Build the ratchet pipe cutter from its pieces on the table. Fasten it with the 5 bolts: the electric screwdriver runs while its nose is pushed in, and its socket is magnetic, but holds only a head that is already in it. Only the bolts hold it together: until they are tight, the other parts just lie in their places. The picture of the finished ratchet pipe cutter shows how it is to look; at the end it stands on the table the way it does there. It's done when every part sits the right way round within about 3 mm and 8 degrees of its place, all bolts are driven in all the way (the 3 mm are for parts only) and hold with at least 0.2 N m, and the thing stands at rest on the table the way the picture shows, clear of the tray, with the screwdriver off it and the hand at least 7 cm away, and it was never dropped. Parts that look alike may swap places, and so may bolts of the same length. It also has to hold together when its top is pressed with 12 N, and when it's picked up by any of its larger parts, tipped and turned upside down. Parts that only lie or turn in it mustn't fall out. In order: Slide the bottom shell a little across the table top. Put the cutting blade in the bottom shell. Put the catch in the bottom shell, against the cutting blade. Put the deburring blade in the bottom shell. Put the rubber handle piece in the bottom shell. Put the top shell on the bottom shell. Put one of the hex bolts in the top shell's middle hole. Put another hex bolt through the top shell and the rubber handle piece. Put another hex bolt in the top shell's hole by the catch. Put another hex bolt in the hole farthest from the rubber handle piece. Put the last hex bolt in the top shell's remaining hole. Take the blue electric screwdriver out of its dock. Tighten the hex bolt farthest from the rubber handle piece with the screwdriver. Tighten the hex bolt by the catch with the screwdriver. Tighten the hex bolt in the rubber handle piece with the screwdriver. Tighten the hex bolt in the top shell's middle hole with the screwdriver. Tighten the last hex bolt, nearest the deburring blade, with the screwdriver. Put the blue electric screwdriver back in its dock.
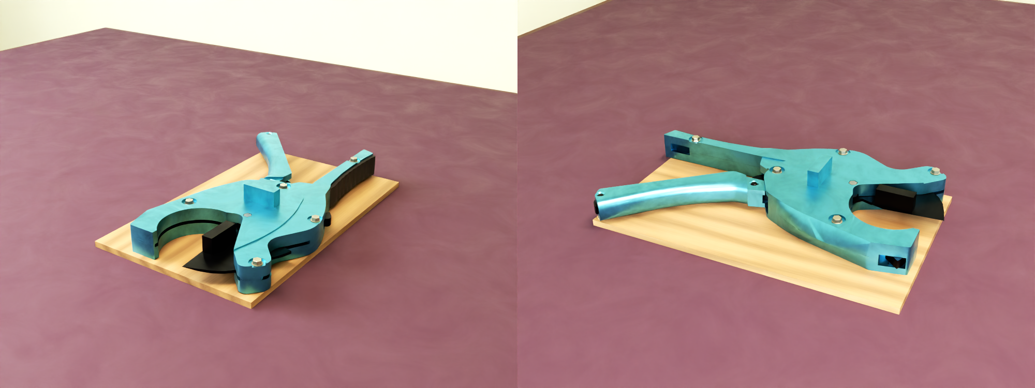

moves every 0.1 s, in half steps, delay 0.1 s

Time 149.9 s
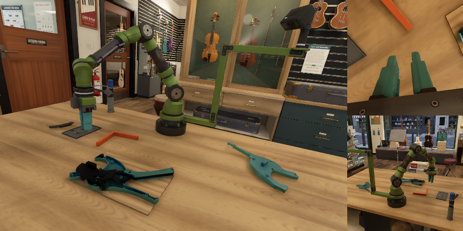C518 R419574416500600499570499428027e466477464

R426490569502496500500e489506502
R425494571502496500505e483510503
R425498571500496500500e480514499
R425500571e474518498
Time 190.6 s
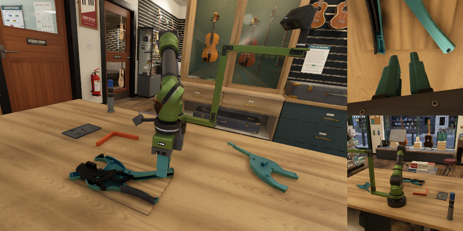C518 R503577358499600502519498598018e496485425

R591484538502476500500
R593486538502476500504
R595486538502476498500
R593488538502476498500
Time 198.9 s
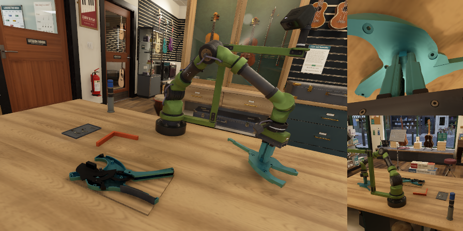C518 R594583398498600506444494583010e536491427

R420468482500544502500
R410474479498550502500
R406480478497552504500
R406482480497550504500
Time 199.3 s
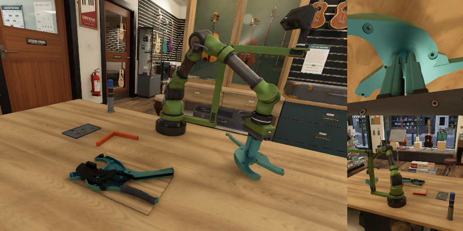C518 R576577394499600505475495597010e526482432

R404484480500550502500
R404484480498552502500
R406486480497552504500
R408488481497550504500
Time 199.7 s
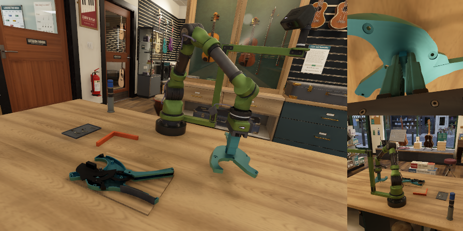C518 R556574390499600504513497599010e517476438

R406490480500550502500
R404490480498550502500
R404492478498552502500
R406492478498552502500
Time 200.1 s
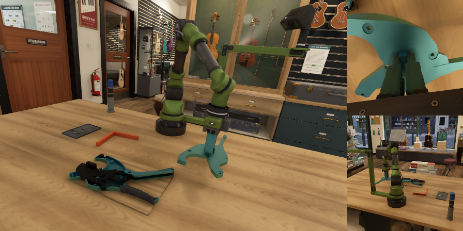C518 R536572385499600503548498588010e511473442

R406494480498550502500
R406494480498550502500
R406496480498552500500
R404498480498552500500
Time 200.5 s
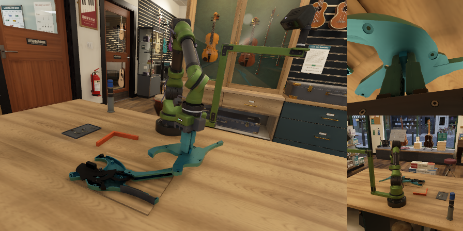C518 R516571381499600502578500563010e506472444

R404500480498550502500
R404500480500550502500
R404500478500550502500
R404502480498550500500
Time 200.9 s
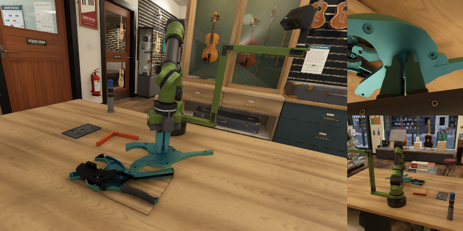C518 R495572377499600501596500530010e501473442

R406504480498550500500
R404506480498552502500
R406510478498552502500e479524470
R412514481498548500500
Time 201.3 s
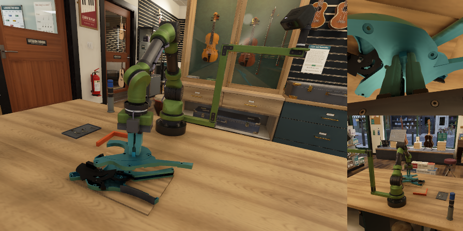C518 R475573372500600500600500492010e495476437

R426520483498540500500
R439524488498532500500
R463526492500520500500
R480524497500510502500
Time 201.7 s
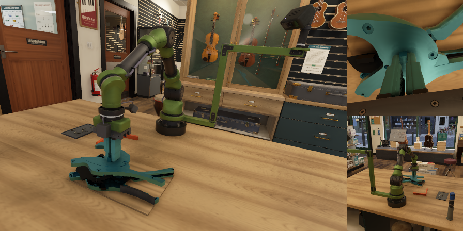C518 R460578369500600500593499463010e489483430

R494518497
R500512500
hold
hold
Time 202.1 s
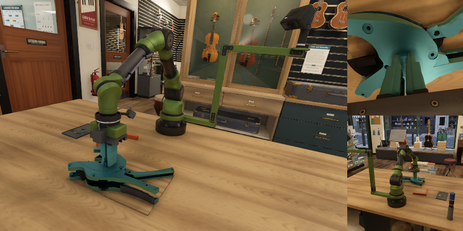C518 R459582369500600499593500462010e489484428

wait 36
R500500500
R500504500
R502506500
R502506498
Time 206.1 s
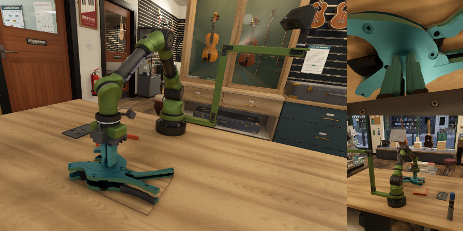C518 R459582369500600499593500462010e489484428

R502506498
hold
hold
R500500500
